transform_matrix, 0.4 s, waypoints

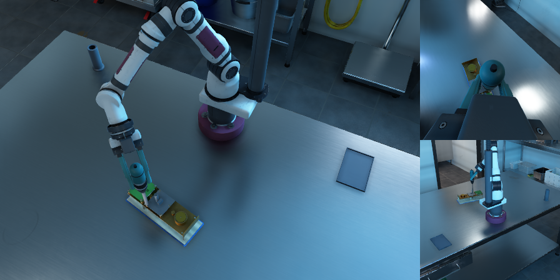R 428 -49 204, 41 49 -77, 76 -64 0, 37. Camera 804 348 1128, -52 -25 -82, -44 90 0
matrix: 0.496 0.765 0.411 0.428 0.586 -0.644 0.491 -0.049 0.641 -0.003 -0.768 0.204; gripper: 0.037

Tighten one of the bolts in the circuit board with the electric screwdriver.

matrix: 0.495 0.765 0.412 0.428 0.586 -0.644 0.491 -0.049 0.641 -0.002 -0.767 0.213; gripper: 0.000
